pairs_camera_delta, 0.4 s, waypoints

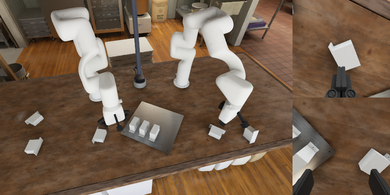R -165 147 895, 1 71 71, -91 30 -30, 89. L 431 138 918, 0 70 71, -82 41 -41, 0. Camera 1624, 0 -70 -71

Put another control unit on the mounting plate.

R: position x=-33 y=+10 z=-7 rotation rx=-1.1 ry=+7.4 rz=+6.7 grip=+1 | L: position x=+11 y=-17 z=-23 rotation rx=-0.1 ry=+1.2 rz=+0.5 grip=+40
